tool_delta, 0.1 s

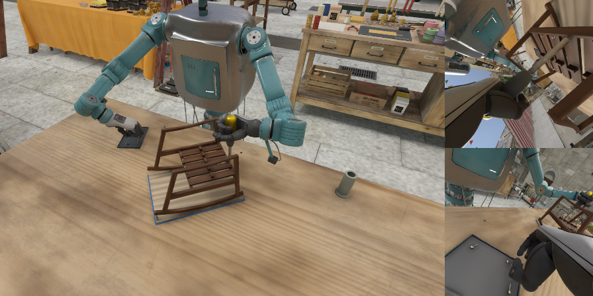R -356 645 821, 12 98 16, 99 -10 -13, 1, tips 18 35 106, 18 59 108, 6 43 74. L -24 423 562, -92 4 -39, 39 1 -92, 0, tips 36 -63 103, 20 -36 69, 5 -35 68. Base. Camera 678, 1 65 76, 100 -1 0

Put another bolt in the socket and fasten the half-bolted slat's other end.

R500500503500500500501t500500500i500500500m500500500 L504500501500500500500t499498499i503490485m500489489 B500500500
